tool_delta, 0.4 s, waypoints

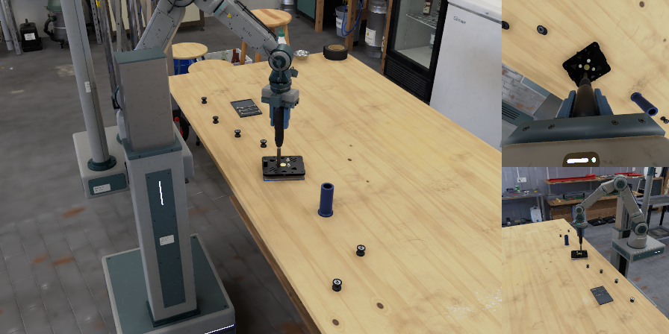R 83 807 1528, 0 100 -1, 90 0 -44, 35. Base. Camera 1006, -1 54 84, 100 1 0

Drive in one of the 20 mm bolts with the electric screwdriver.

R500500505500500500490 B500500500
